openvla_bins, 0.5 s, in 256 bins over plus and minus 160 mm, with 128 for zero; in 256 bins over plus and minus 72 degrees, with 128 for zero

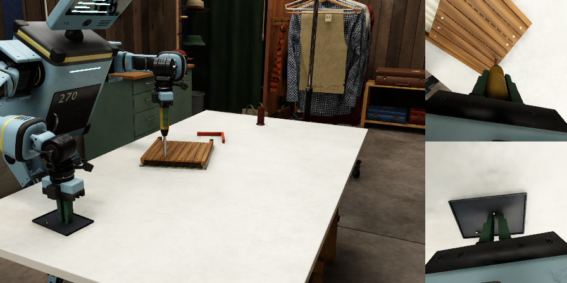R -415 218 1171, -2 96 29, 91 14 -40, 10. L -185 -76 1586, -2 96 29, 31 28 -91, 34. Base. Camera 1328, 2 -96 -29

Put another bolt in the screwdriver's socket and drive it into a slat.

128 128 128 128 128 128 0 128 128 128 128 128 128 57 128 128 128
